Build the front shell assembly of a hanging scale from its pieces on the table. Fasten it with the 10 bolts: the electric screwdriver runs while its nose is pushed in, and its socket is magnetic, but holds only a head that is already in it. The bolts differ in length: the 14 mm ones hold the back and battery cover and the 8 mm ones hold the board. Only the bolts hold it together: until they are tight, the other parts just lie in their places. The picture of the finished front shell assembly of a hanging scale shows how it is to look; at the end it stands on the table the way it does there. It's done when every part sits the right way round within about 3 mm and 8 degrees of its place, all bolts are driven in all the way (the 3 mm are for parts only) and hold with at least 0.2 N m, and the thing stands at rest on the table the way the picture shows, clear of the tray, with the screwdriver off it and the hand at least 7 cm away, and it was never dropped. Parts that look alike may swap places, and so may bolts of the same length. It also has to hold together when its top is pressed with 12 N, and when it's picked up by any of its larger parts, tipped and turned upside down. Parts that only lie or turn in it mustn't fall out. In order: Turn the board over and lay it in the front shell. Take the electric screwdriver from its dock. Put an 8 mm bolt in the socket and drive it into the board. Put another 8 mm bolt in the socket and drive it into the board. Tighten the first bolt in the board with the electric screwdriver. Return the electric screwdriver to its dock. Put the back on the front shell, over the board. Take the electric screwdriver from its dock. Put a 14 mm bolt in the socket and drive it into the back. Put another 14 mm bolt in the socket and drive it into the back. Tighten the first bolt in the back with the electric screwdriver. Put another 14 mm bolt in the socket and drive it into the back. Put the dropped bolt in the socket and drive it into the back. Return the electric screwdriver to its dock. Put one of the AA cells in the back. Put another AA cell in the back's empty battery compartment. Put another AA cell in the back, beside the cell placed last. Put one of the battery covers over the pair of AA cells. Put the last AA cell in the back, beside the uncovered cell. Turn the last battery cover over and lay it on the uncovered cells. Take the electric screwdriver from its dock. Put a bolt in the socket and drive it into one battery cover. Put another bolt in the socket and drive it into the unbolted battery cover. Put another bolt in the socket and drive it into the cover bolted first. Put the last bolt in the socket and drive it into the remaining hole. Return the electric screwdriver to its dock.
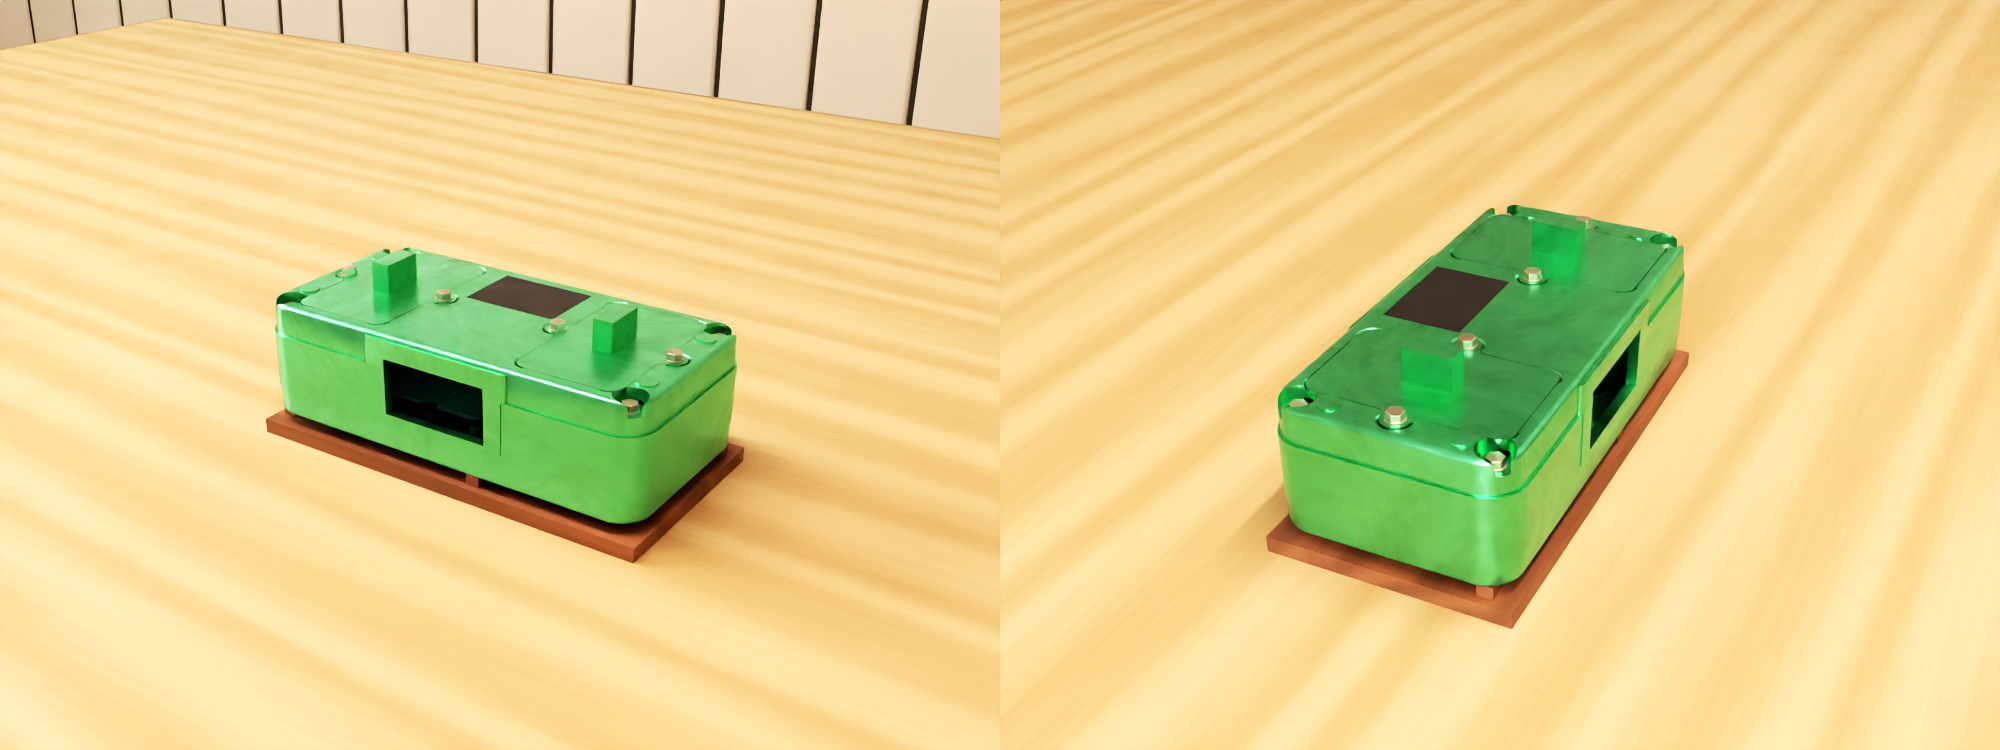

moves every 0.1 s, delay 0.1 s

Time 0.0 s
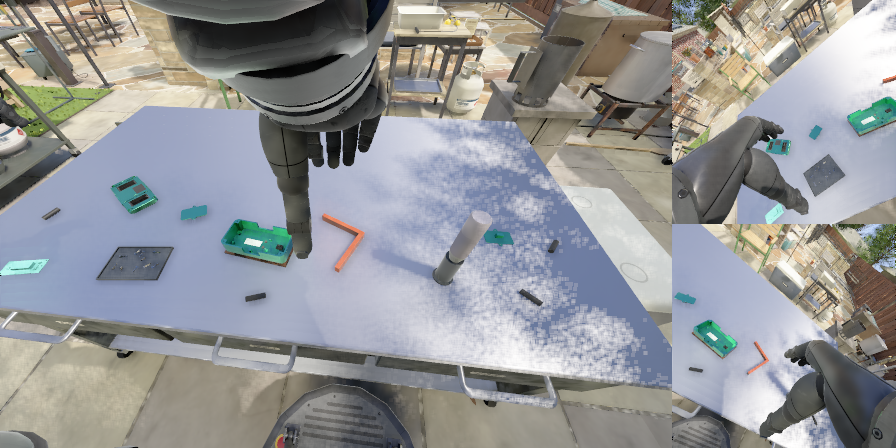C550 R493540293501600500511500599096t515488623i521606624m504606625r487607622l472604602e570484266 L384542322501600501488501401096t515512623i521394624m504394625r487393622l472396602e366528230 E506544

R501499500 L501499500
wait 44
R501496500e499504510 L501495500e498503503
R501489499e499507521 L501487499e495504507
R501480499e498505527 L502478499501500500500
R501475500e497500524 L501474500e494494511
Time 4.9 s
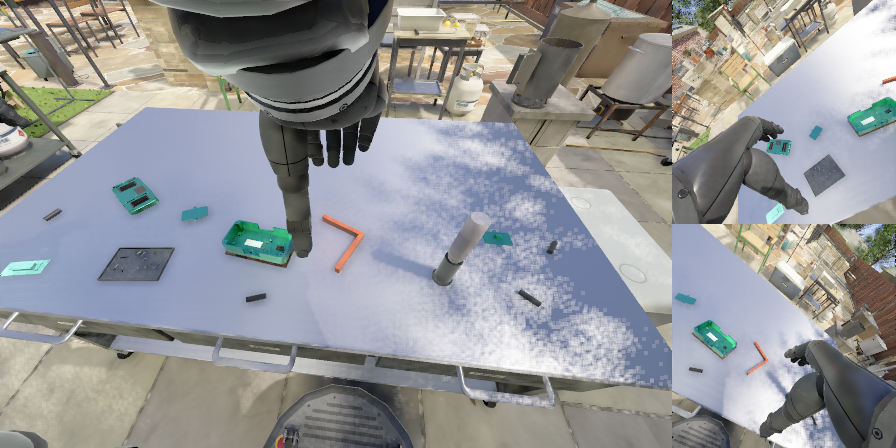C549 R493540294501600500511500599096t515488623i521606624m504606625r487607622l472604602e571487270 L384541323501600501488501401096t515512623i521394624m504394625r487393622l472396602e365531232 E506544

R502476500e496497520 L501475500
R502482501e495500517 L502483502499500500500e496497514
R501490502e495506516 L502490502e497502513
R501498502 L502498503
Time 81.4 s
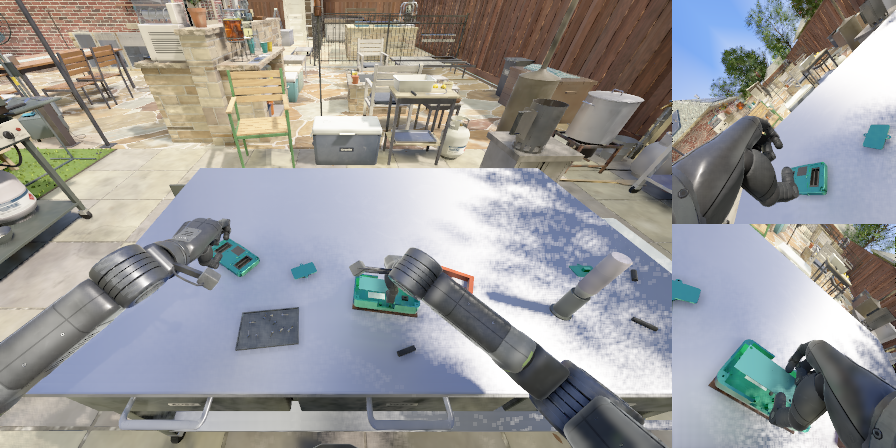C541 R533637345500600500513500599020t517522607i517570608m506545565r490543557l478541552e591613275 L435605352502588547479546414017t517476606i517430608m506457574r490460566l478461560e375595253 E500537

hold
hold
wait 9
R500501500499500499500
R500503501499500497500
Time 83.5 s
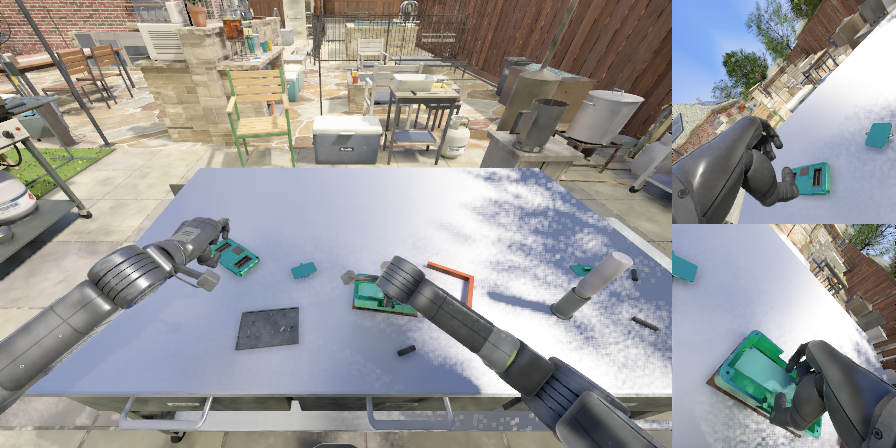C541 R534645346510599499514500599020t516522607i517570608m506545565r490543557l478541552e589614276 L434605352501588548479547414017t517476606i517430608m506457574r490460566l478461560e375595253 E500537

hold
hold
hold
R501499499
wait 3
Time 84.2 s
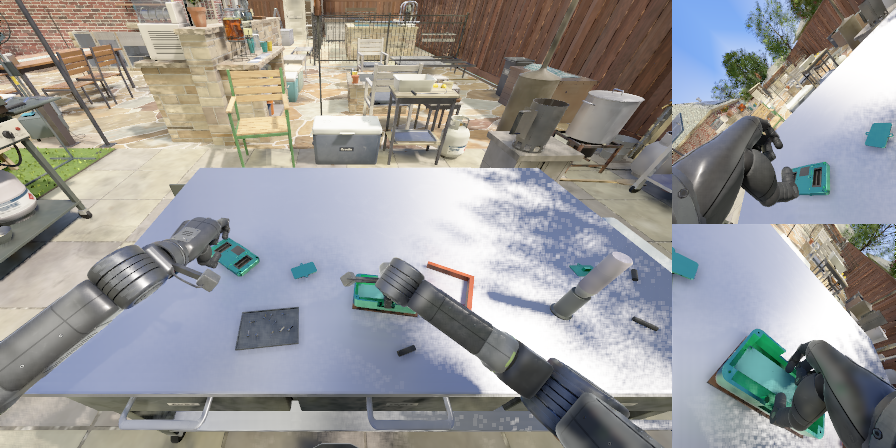C541 R533645346510599499513500599020t516522607i517570608m506545565r490543557l478541552e589614276 L434605351501588548479547414017t517476606i517430608m506457574r490460566l478461560e375595253 E500537

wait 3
R500500500500500499500
R500500500500501498500
R500501500
R500502500500501499500
R501503499
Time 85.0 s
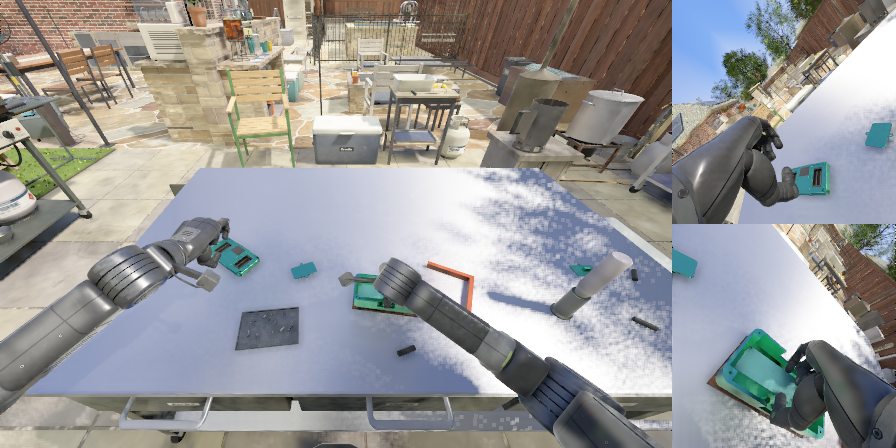C541 R533646346512599499514499599020t516522607i517570608m506545565r490543557l478541552e588614276 L434605351501588548479547414017t517476606i517430608m506457574r490460566l478461560e375595253 E500537

R501502499
R501501499
hold
hold
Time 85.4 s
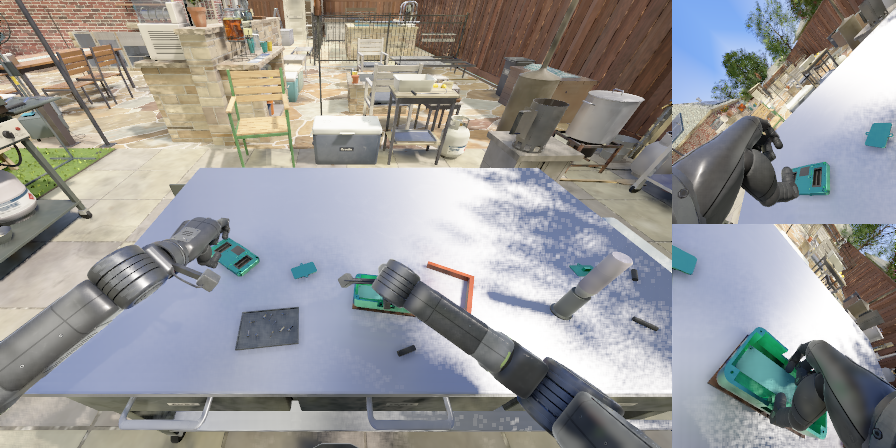C541 R533647346512599499515499599020t516522607i517570608m506545565r490543557l478541552e588614276 L434605351501588548479547414017t517476606i517430608m506457574r490460566l478461560e375595253 E500537

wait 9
Rt500501499i501498499
Rt499500500i500499500
Rt500499500i500501500
Rt500498500i500502500
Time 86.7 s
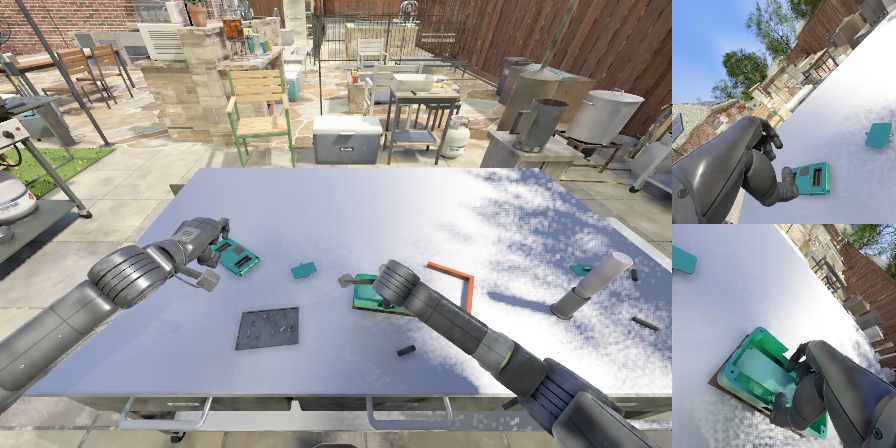C541 R533647346512599499515499599020t516522607i517570608m506545565r490543557l478541552e588615276 L434605351501588548479547414017t517476606i517430608m506457574r490460566l478461560e375595253 E500537

Rt500497500i500503500
hold
Rt500498500
Ri500501500
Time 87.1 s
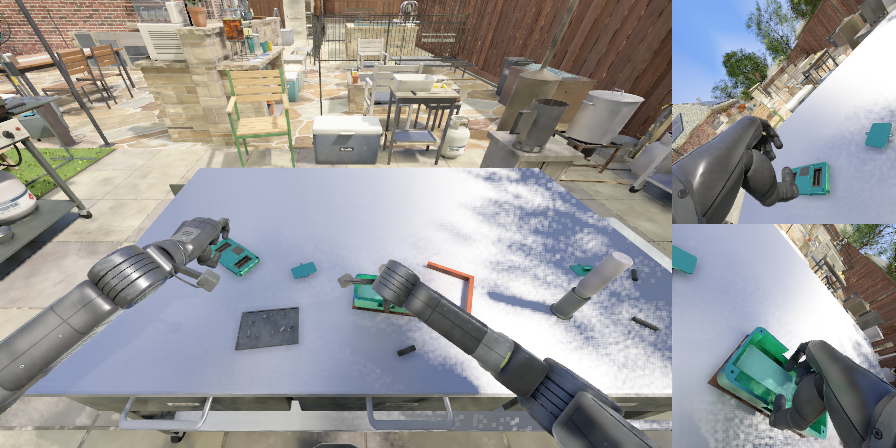C541 R533647346512599499515499599023t516520607i517572608m506545565r490543557l478541552e588615276 L434605351501588548479547414017t517476606i517430608m506457574r490460566l478461560e375595253 E500537

Rt499498500i499503500
Rt499498500i499502500
Rt499496500i500503500m500499503r500499503l500499503
Ri500502500m500499505r500498506l500499504
Rt500496500i500503499m500499507r500498506l500499505
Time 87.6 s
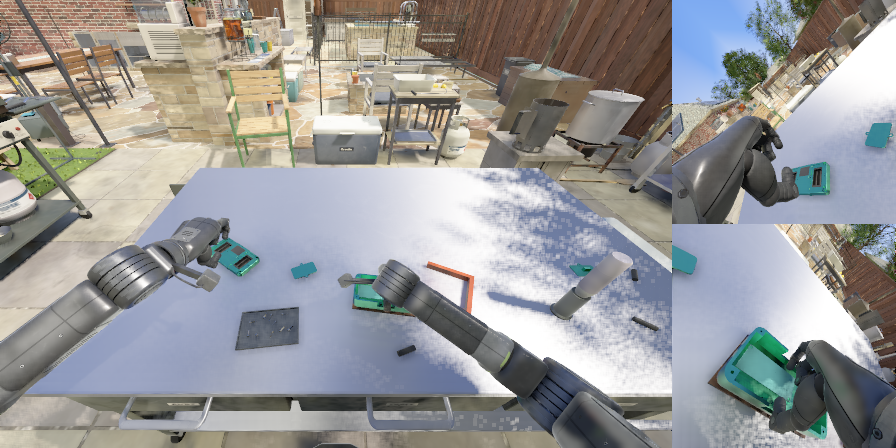C541 R533647346512599499515499599028t515516607i516576608m506544566r490542559l478541554e588614276 L434605351501588548479547414017t517476606i517430608m506457574r490460566l478461560e375595253 E500537

Rm500500506r500499505l500499504
Rl501499503
Rm500500502r500500502
Rt501499500l500500501
R501500499l500500501
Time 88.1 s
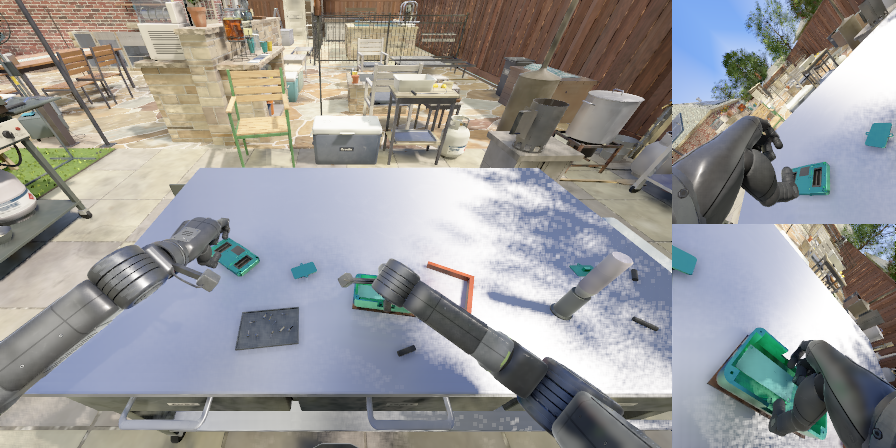C541 R533647346512599498515500599031t515515607i516578607m506543574r490541566l479539559e588614276 L434605351501588548479547414017t517476606i517430608m506457574r490460566l478461560e375595253 E500537

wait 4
Rt501500500
R501497499
R501492499
R500481499
R500471499t500501500
R500466499
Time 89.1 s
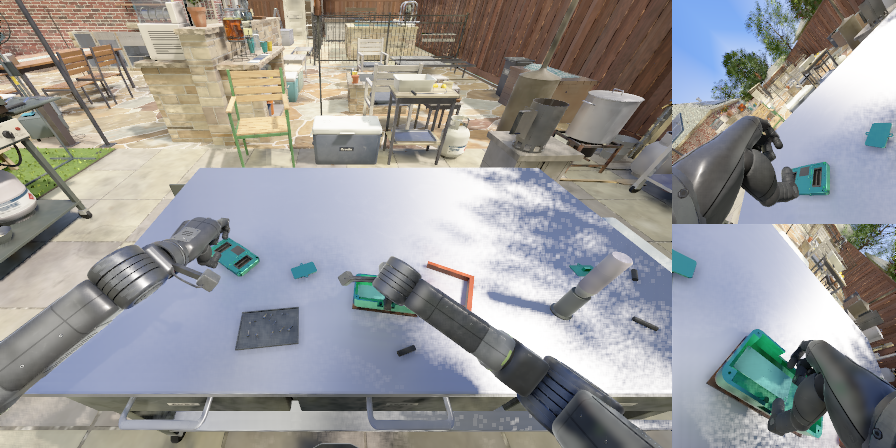C541 R533644346512599499515500599031t516515607i516578607m506543574r490541566l479539560e588614277 L434605351501588547479547414017t517476606i517430608m506457574r490460566l478461560e375595253 E500537

R501465500e501488512
R501472499
R502479500
R501489500
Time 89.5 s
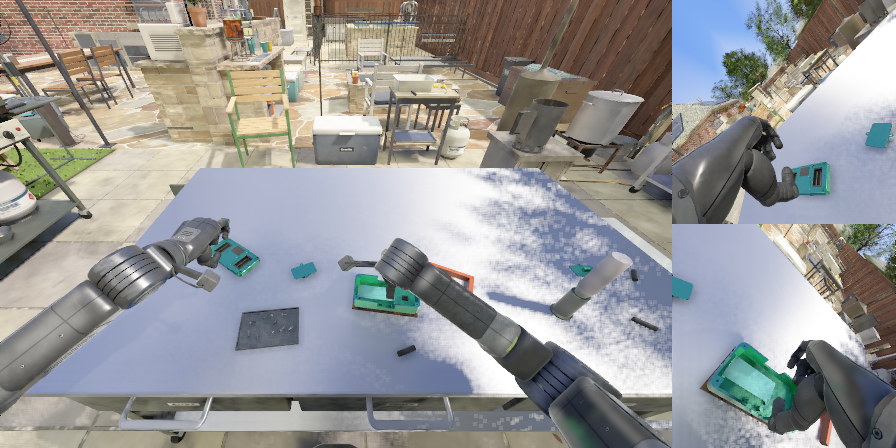C541 R533631346512599499515499599030t516516607i516578607m506543574r490541566l479539560e588610281 L434605352501588548479547414017t517476606i517430608m506457574r490460566l478461560e376595253 E500537

hold
hold
R501499499
hold
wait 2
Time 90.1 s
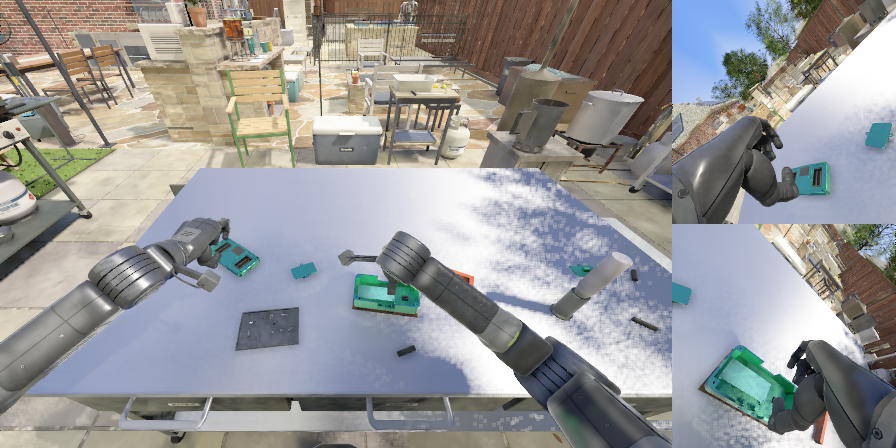C541 R533629346512599499515499599030t516516607i516578607m506543574r490541566l479539560e587609282 L434605352501588548479547414017t517476606i517430608m506457574r490460566l478461560e376595253 E500537

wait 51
Rt500500501i500501503m500500501
Rt501496508i500506511m500501512r500499505l500499501
Rt503487514i501517516m499512532r499500525l501497514
Rt500478514i503521513m498539546r498526550l499510538
Rt498478507i505515506m498559536r498554549l494544546
Rt500485501i502506501m499542517r498563527l492565526
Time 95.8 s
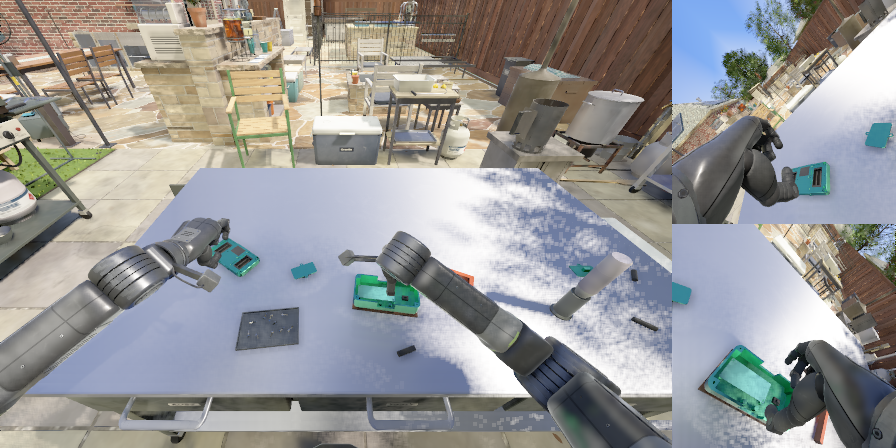C541 R533629346512599499515499599048t518507619i516592622m505549599r489538583l480536569e587609282 L434605352501588548479547414017t517476606i517430608m506457574r490460566l478461560e375595253 E500537

Rt498494499i502504499m500523501r500535507l494548505
Rm500510499r500517498l498524493
Rt498499500r500507498l500509495
hold
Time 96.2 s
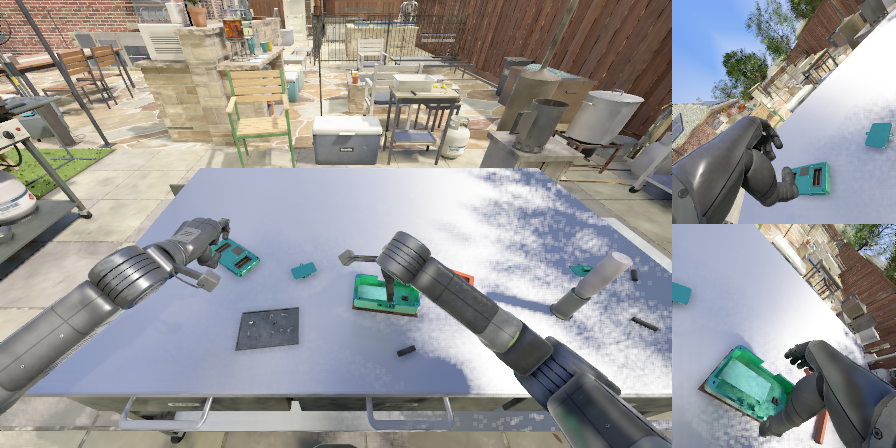C541 R533629346512599499515499599096t516489623i520604624m504601625r488600623l472598606e587609282 L434605352501588547479547414017t517476606i517430608m506457574r490460566l478461560e375595253 E500537

hold
Rr500501500l500501500
hold
hold
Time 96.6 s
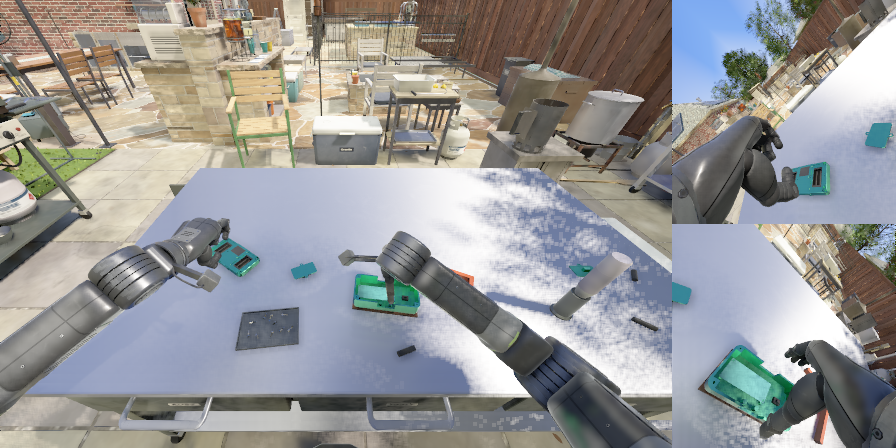C541 R533629346512599499515499599096t515488623i521606624m504606625r488607622l472605602e587609282 L434605352501588548479547414017t517476606i517430608m506457574r490460566l478461560e375595253 E500537

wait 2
R503496499501500502500
R505493498501499505500
R510488497501499510500
R514483496502498514500
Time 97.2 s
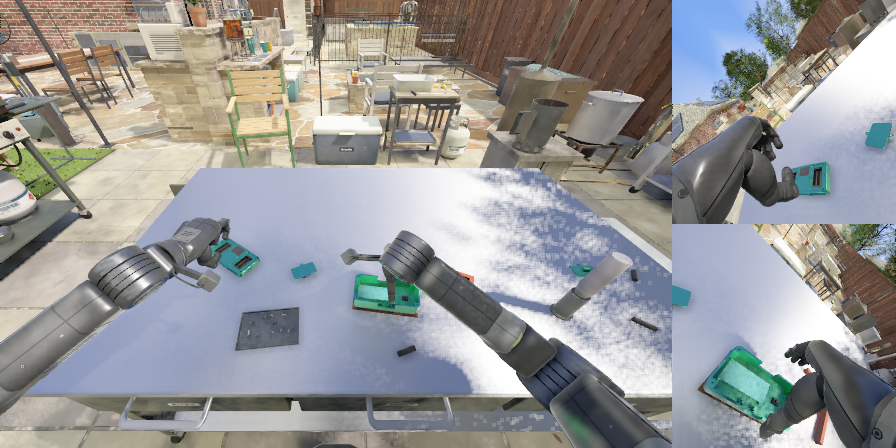C541 R534627346509600500514499599096t515488623i521606624m504606625r488607622l472605602e589609281 L435605352501588547479547414017t517476606i517430608m506457574r490460566l478461560e376595253 E500537

R519476495503497519500
R521473494503497523500
R523471494503497526500 L501498500
R524471495504496527500
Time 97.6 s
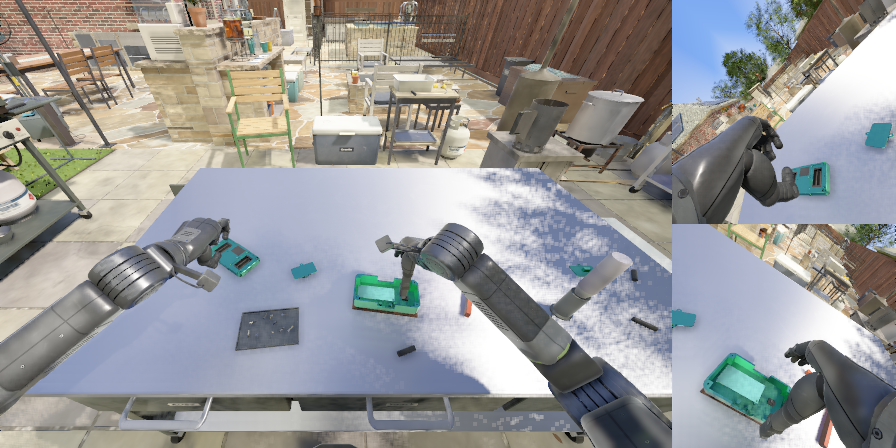C541 R539620344489599502512499599096t515488623i521606624m504606625r488607622l472605602e599609273 L434605352501588548479547414017t517476606i517430608m506457574r490460566l478461560e375595253 E500537

R525470495504496527500
R525469495504496527500
R524469494504496527500
R523470494504496527500 L501499500
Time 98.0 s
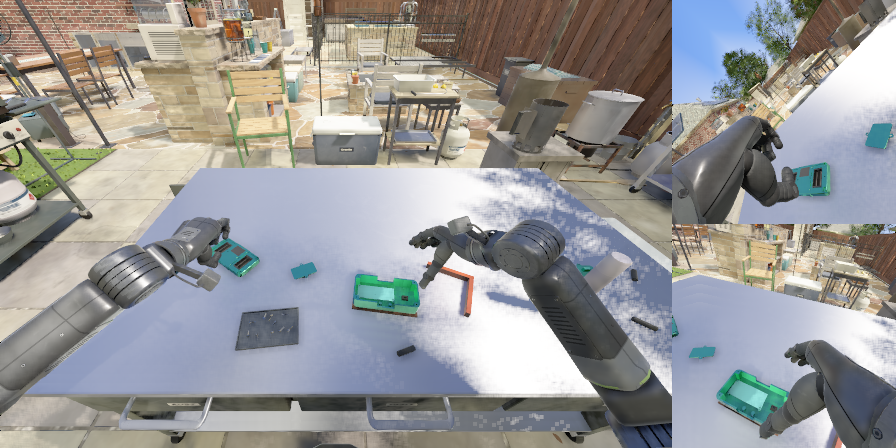C541 R547608342454589506507497600096t515488623i521606624m504606625r488607622l472605602e610608260 L434605352501588548479547414017t517476606i517430608m506457574r490460566l478461560e375595253 E500537

R523469494504497527500
R522469495503497527500 L501499501
R521470495503496527500 L501499501500501500500
R520471495504496527500
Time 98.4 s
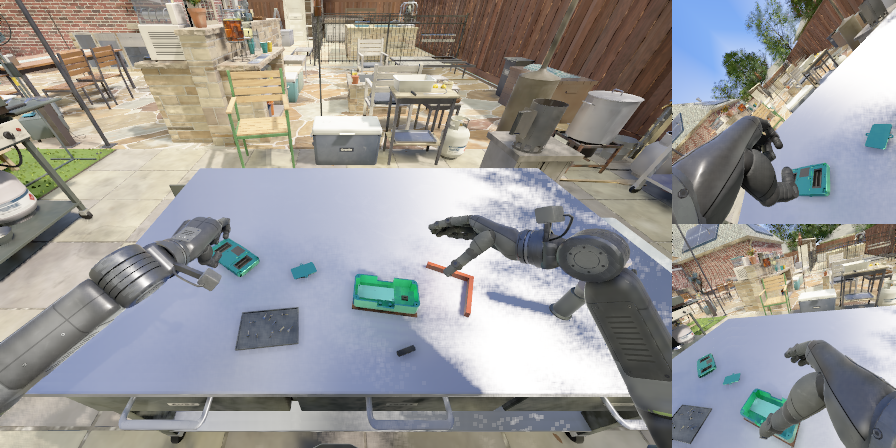C541 R556593340421561508504493600096t515488623i521606624m504606625r488607622l472605602e613610250 L435605352501588548479547414017t517476606i517430608m506457574r490460566l478461560e375595254 E500537

R521470495504496527500 L500500500
R521470494504496526500
R521471495504496526500
R519474495503496525500
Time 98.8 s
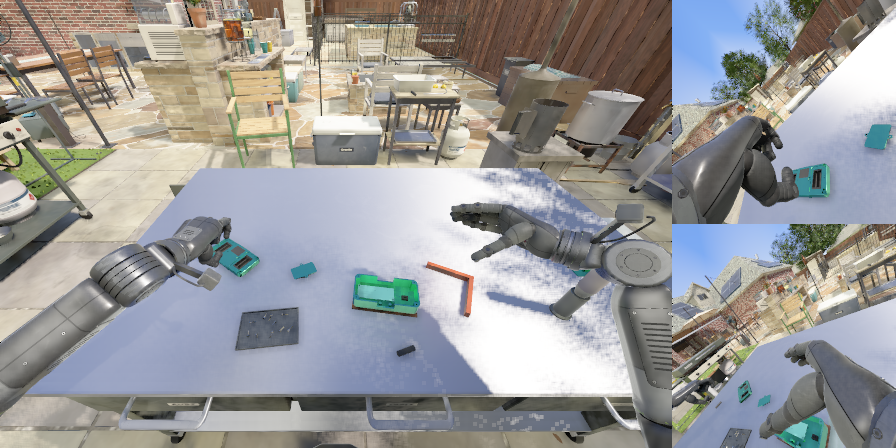C541 R564581338406532506502488599096t515488623i521606624m504606625r488607622l472605602e608615247 L435605352502588548478547414017t517476606i517430608m506457574r490460566l478461560e375595254 E500537

R516478496503497521500
R512482497502497516500
R508488498501498511500
R504493499501499507500
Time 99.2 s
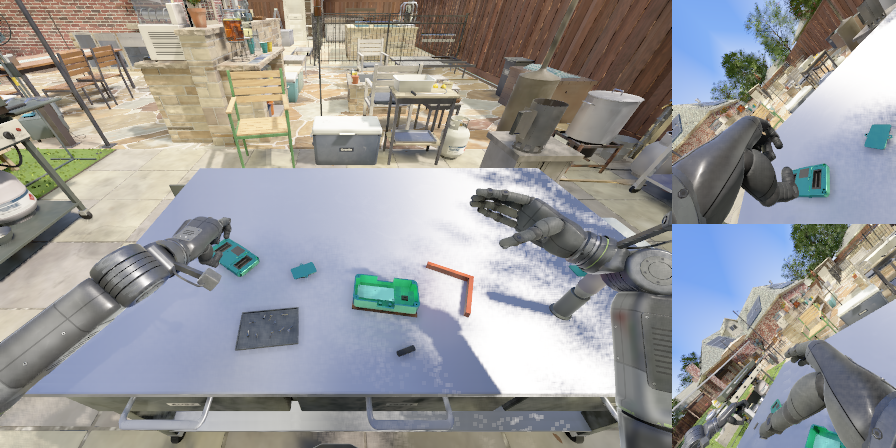C541 R572569336400499502502484599096t515488623i521606624m504606625r488607622l472605602e602619249 L435605352502588548478547414017t517476606i517430608m506457574r490460566l478461560e375595254 E500537

R501497499
R500498499
hold
hold
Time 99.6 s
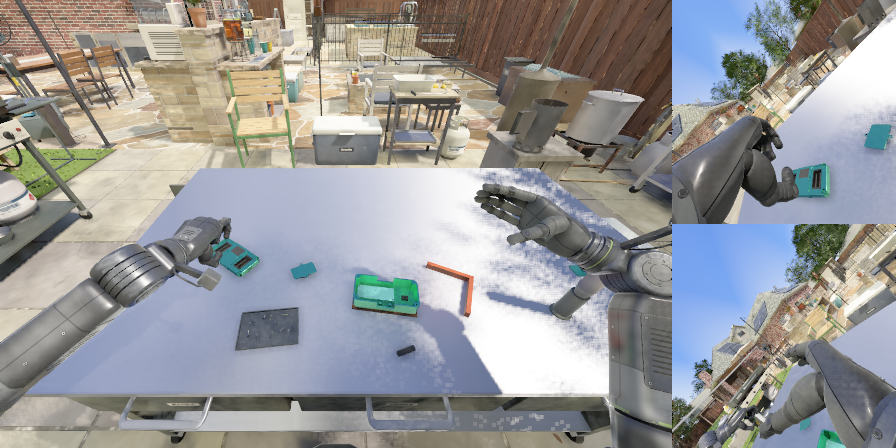C541 R573567335400493501502483599096t515488623i521606624m504606625r488607622l472605602e601620249 L435605352502588548478547414017t517476606i517430608m506457574r490460566l478461560e375595254 E500537

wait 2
B500499500
B500494500
B500485500
R503500500500500501500 B500475500
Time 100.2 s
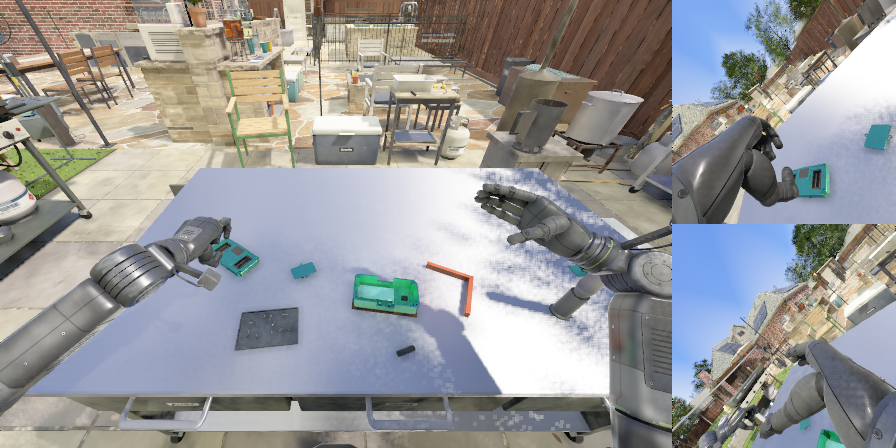C541 R573567335400493501502483599096t515488623i521606624m504606625r488607622l472605602e602620249 L435605352502588548478547414017t517476606i517430608m506457574r490460566l478461560e376595254 E500537

B500465500
B500456501
B500448501
B500442501
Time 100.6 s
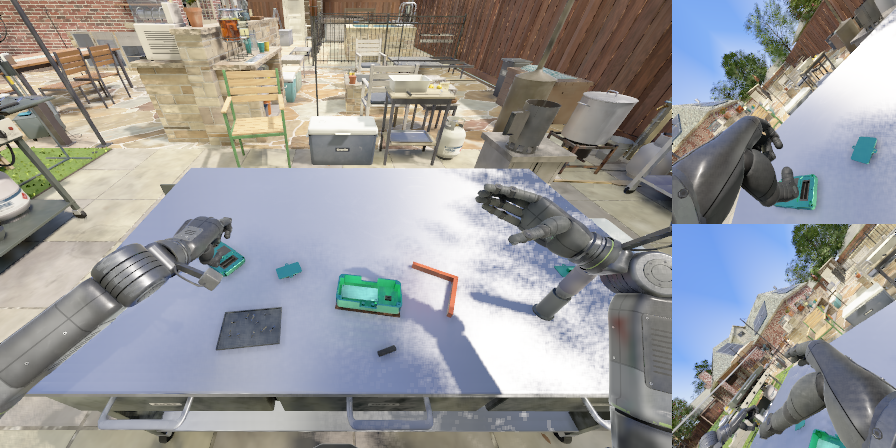C541 R574567335400492501502483599096t515488623i521606624m504606625r488607622l472605602e602620249 L436605352502588548478547414017t517476606i517430608m506457574r490460566l478461560e377596254 E500537

B500437500
B501434501
B501433501
B500433501
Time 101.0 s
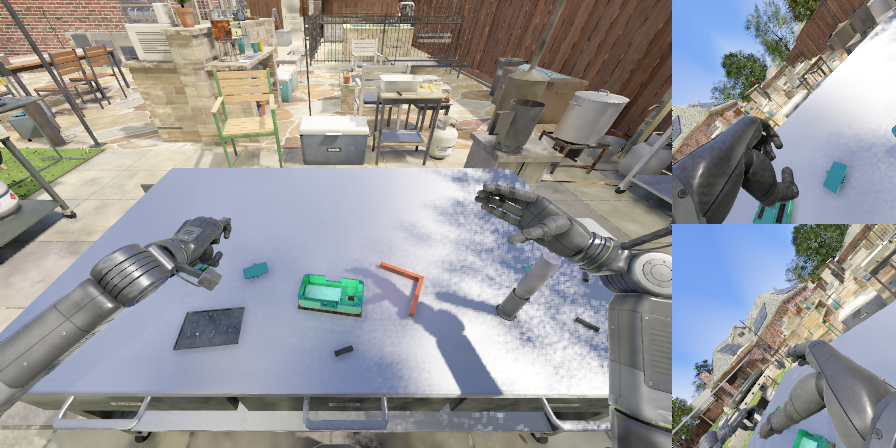C541 R573567335400492501502483599096t515488623i521606624m504606625r488607622l472605602e605620249 L435605352502588548478547414017t517476606i517430608m506457574r490460566l478461560e379595254 E500537

B500434500
B500438500
B500444501
B500450501
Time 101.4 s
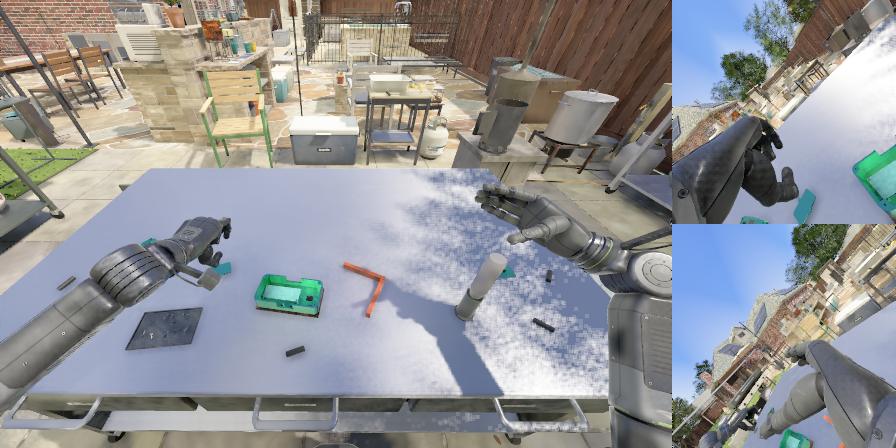C541 R573567335400492501502483599096t515488623i521606624m504606625r488607622l472605602e604620249 L435605352502588548478547414017t517476606i517430608m506457574r490460566l478461560e378595254 E500537

B500458500
B500466500
B500477500
B500487500
